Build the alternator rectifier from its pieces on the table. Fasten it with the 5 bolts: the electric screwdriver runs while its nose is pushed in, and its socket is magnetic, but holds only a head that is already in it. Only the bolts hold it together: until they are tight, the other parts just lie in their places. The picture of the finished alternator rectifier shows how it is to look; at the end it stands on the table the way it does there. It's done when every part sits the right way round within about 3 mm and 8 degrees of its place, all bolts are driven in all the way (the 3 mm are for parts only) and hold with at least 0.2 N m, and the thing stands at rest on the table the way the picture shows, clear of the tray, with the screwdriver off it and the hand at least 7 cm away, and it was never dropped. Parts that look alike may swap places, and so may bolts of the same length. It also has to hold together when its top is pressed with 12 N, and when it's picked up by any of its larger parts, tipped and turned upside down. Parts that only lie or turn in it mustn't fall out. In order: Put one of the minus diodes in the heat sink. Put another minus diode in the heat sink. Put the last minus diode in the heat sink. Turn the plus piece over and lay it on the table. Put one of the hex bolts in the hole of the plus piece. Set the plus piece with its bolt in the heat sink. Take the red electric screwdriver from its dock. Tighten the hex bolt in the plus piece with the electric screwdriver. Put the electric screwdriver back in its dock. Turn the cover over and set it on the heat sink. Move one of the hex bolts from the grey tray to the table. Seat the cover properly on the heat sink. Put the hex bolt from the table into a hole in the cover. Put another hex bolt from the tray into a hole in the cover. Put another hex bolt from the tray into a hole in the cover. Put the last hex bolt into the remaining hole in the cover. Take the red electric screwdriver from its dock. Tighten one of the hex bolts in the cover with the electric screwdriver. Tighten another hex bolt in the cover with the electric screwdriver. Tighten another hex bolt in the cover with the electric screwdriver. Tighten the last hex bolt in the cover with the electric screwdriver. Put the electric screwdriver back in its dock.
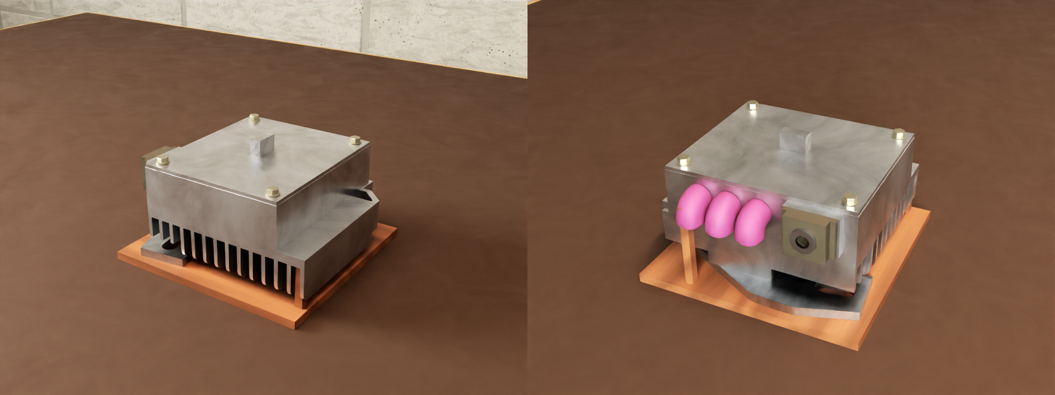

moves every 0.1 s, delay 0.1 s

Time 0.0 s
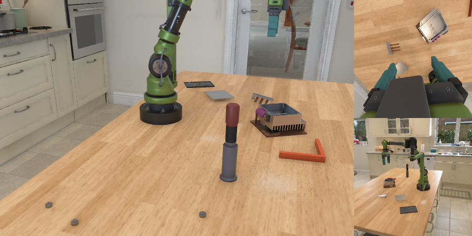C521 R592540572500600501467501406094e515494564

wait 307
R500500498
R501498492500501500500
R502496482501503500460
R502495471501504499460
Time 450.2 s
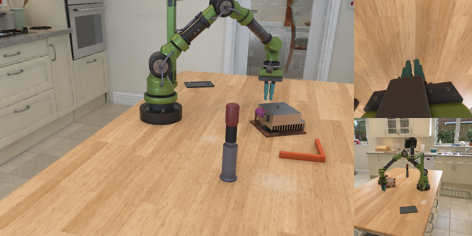C521 R600612594498600492599500484011e542513570

R500501499
hold
R500500500
hold
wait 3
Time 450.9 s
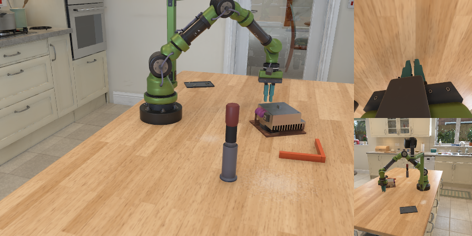C521 R600614594498600492599500484011e543514570

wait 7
R500500499
R499501496500499500500
R499503491500498500500
R499505485500497500500
R499507482499497500500
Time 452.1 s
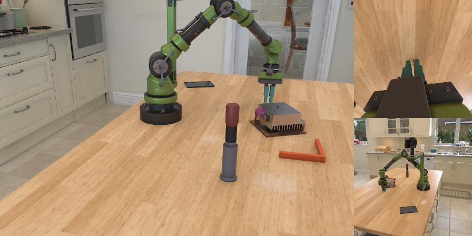C521 R600614591499600492599500486011e542514569

R499509484499497500500
R499510489500498500500
R500509494
R501507498
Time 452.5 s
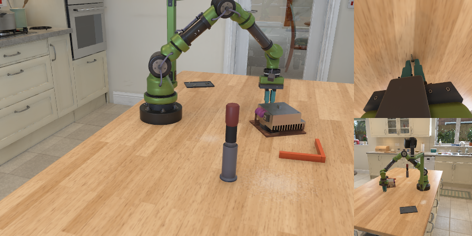C521 R599618586499600491599500489011e543514566

R501505500
hold
hold
hold
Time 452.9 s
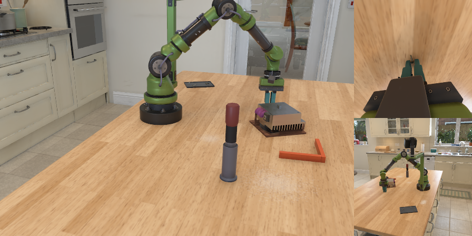C521 R600620585499600492599500489011e544515566

hold
hold
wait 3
R500502500500499500489
hold
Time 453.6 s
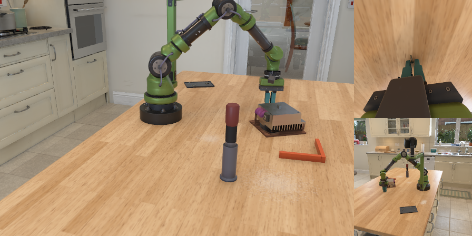C521 R600620585499600492599500489011e544515566

hold
hold
hold
hold
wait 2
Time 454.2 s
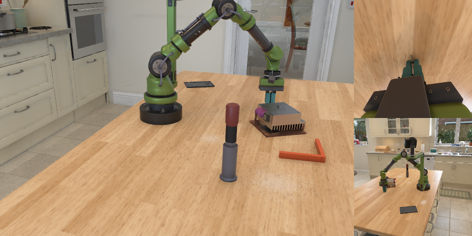C521 R600620585499600492599500490008e544515566

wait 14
R500499500
R500495500
R500489498498500501500
R499484496495499502500
R500482491490497503500
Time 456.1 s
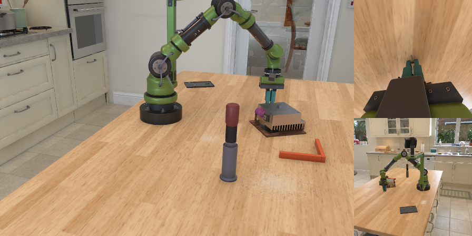C521 R600618585498600490599501490008e543514566

R500482486485495504500
R500484481480494505500
R499486478476494505500
R500486476474494504500
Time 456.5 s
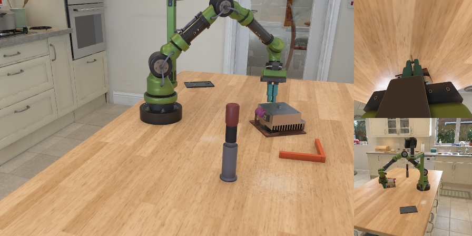C521 R599609578493594466600506497008e542514572

R501484475472494503500
R502483475472494502500
R502482476471494500500
R502481476471493498500
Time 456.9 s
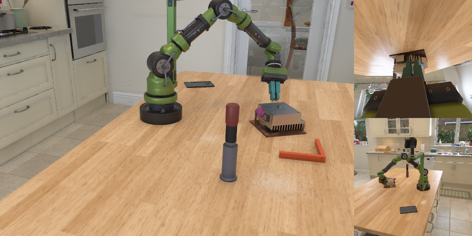C521 R600602567494572431599510502008e543517583

R503481477472493496500
R503481477473493494500
R504480479473493492500
R504483481476493491500
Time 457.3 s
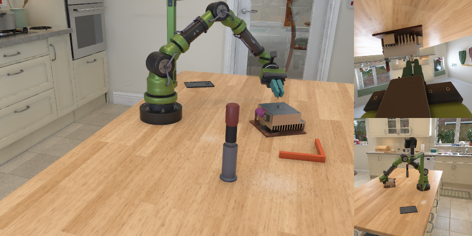C521 R601594557506537407599506509008e541521592

R503488484480493492500
R502496488485495494500e503511508
R501504493491497496500
R501508496496498498500
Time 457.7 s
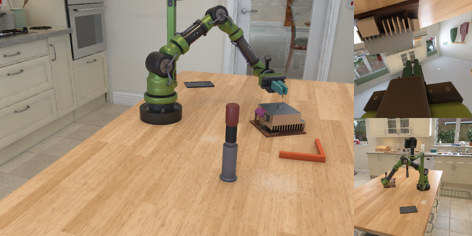C521 R602590550517510402599499517008e541525599

R500507499
R500505500
R500503500500500500500
hold
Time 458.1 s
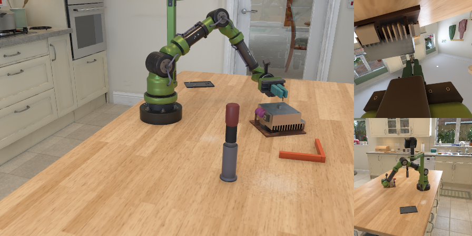C521 R602593550519508402598498518008e542528599

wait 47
R501501500
R502502500
R502503500
R501503500
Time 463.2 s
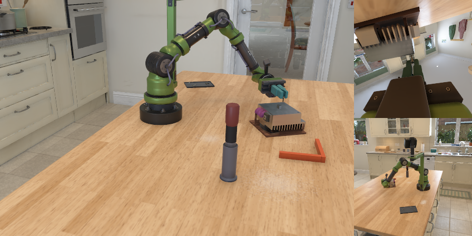C521 R602593550519507402598498518008e543529600

R500503500
R500503500
hold
R500503500
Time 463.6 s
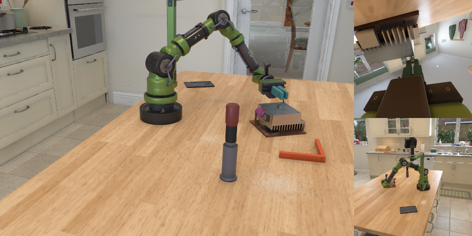C521 R603594550518507402598498518008e543530600

hold
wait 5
R500501499
R500499499
R500497499e501497495
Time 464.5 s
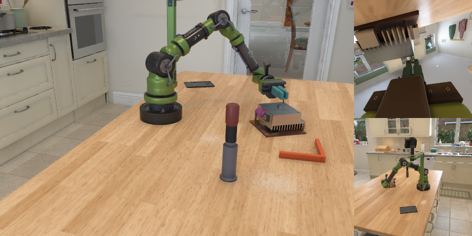C521 R603594550519507402598498518008e543530600

R500497500
hold
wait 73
R499501500
R499502500
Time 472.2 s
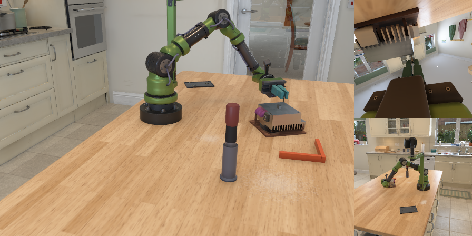C521 R603593550519507402598498518008e543529599

hold
hold
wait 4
R500502500
R500503500
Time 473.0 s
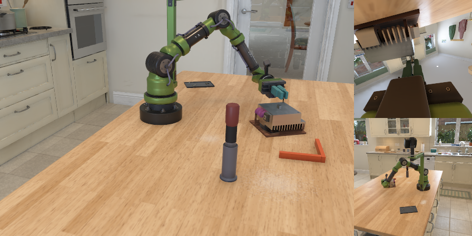C521 R603594550519507402598498518008e543529599

R499503500
R499502500
hold
hold
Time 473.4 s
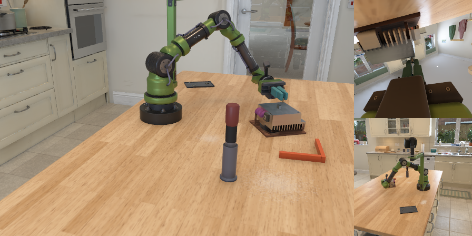C521 R602595550519507402598498519008e544530599

hold
R500500500
hold
R500501500
R500502500
R500503500
R500504500
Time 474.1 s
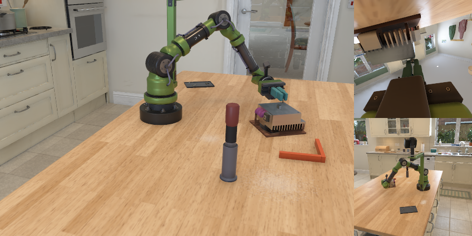C521 R602595550519507402598498518008e544530599

R500504500
R500503500
hold
R499502500
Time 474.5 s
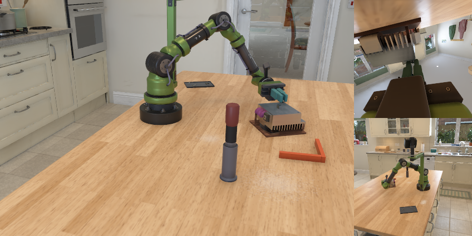C521 R602597550519507402598498518008e544531599

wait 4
R500501500
R500500499500500501514
R500500499500500500511
hold
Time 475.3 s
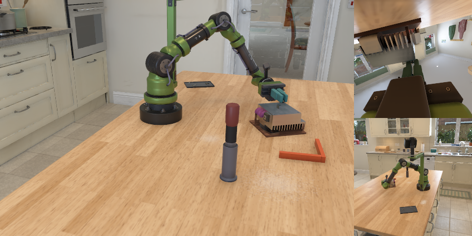C521 R602597549519507402598498519008e544531599

hold
hold
hold
hold
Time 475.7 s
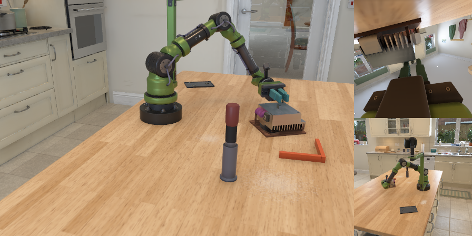C521 R602597549519507402598498519019e545531599

hold
hold
hold
hold
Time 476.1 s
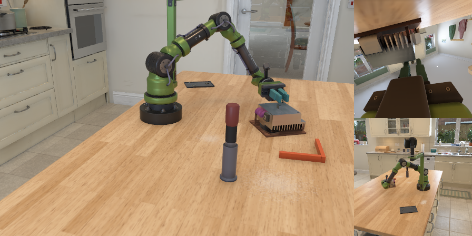C521 R602597549519507402598498519019e545531599

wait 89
R500498500
R500496501
R500492501
R500489502501500500500
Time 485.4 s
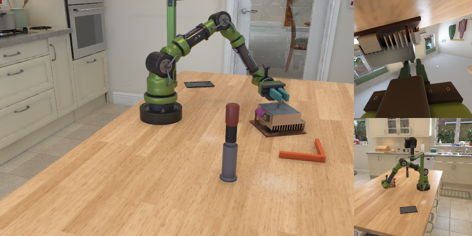C521 R603596549519507402598498519019e544531599

R500486506502500499500
R499485512504499497492
R498484523508498494500
R496485533512497492500e486477494
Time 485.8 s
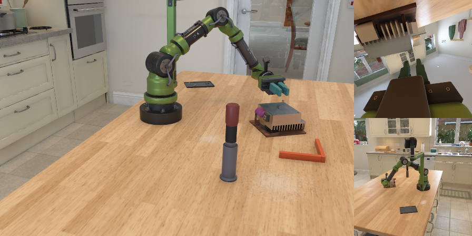C521 R602591551519509402598496519019e541526599

R494487543515497490500e486477491
R493489548517498489500
R491492553519499489500e488484494
R488494554519500489500
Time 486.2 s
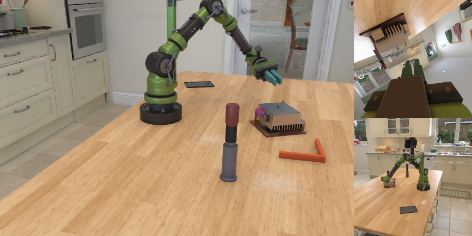C521 R600584570526527407595477520011e534516597

R486496553519502490500e493491496
R484497554519502491500
R483498552518503493500e495496501
R482499552518504494500
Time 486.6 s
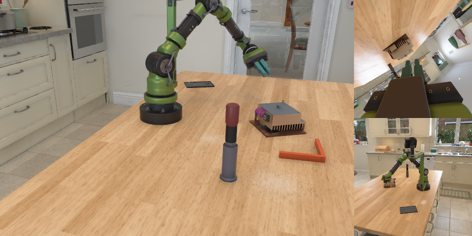C521 R595582593531548418590458509011e531512595

R482502549518506495500e502502501
R482503548518506495500
R481504547518507496500
R479505548518508497500
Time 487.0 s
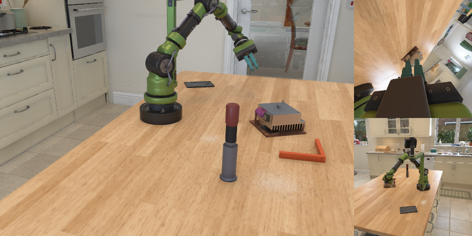C521 R587583615530565430586450490011e530512597

R477508548518509498500e506509506
R476510550518509499500
R475511550518511500500
R472513551518512501500e506515511
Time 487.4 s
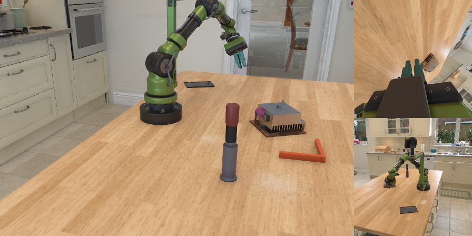C521 R577586637525581447581453466011e531516600

R470514550518513502500e511518508
R470515548518514503500
R470518547518514505500
R470521547517514506500
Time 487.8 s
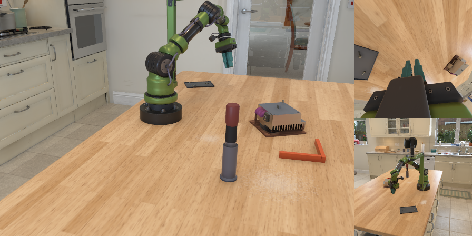C521 R565591658514593466573467440011e534523605

R470523544515515507500
R470525540514515508500e508522509
R474526532512513507500
R482526523509510506500
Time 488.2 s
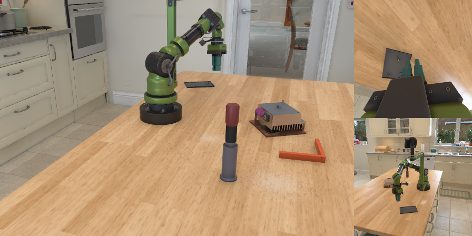C521 R551601678499599486560489420011e536532611

R489524514506505504500
R496520507503502502500
R499514502
R500509501
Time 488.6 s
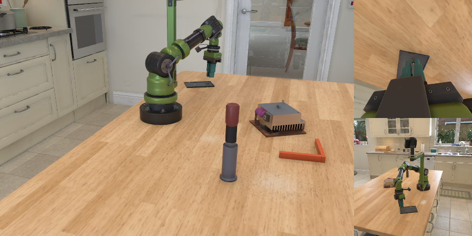C521 R546611685492600495552500414011e538538612

hold
hold
hold
hold
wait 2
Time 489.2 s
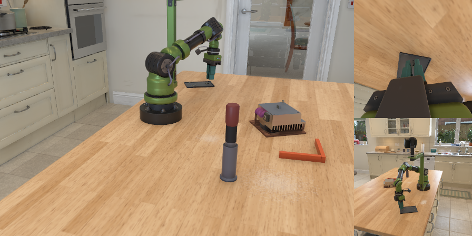C521 R546613685492600495552500414011e539539613

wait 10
R499501499
R497502498
R493502496
R489504493
R486507492
